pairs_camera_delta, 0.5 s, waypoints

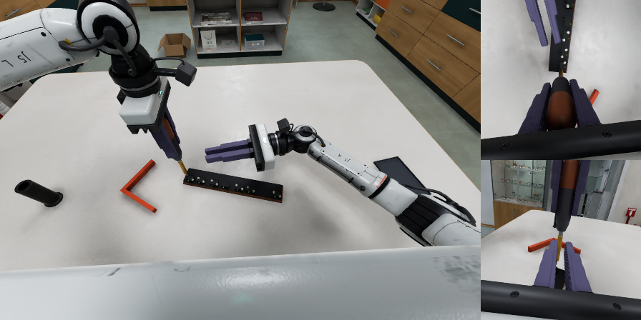R -83 -13 500, -99 17 1, -14 -82 55, 13. L -166 -33 448, 0 55 83, 5 83 -55, 32. Base. Camera 530, 0 -56 -83

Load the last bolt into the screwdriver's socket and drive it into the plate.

R: position x=+0 y=+0 z=+0 | L: position x=+0 y=+1 z=+2 grip=-10 | base forward=+0 left=+0 turn_left=+0.0
